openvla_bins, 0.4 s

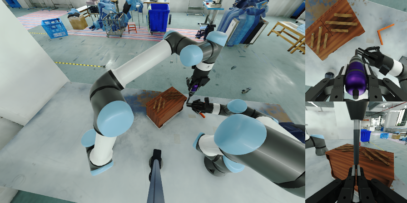R 278 25 763, -94 -16 32, 32 -75 57, 2. L 257 -84 633, -1 61 79, 99 -7 7, 36. Camera 856, 0 -60 -80

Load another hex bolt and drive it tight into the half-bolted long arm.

128 128 128 128 127 129 52 128 129 129 128 128 128 77
